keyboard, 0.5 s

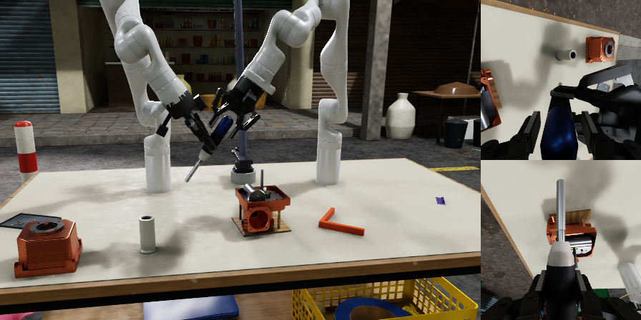R -85 243 1115, 56 82 10, -15 -2 99, 32. L -45 202 1120, -56 82 -9, -81 -57 -13, 50. Camera 513, 0 25 97, 100 0 0

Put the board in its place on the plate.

R> x32 L> d23 r32 w4
